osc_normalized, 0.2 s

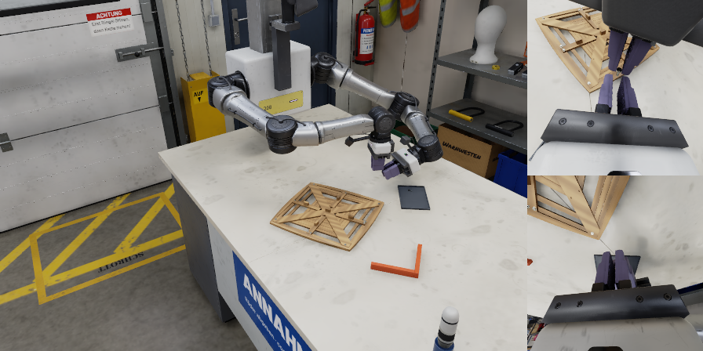R 548 103 135, 0 0 -100, -89 45 0, 6. L 560 136 102, -27 -88 -39, -96 29 1, 12. Base. Camera 1524 -851 896, -77 40 -51, 49 87 -6

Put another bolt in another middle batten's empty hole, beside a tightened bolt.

[-0.031, -0.045, 0.021, 0.000, -0.001, -0.014, 1.00, 0.018, 0.079, -0.023, 0.000, 0.000, 0.000, 0.75, 0.000, 0.000, 0.000]
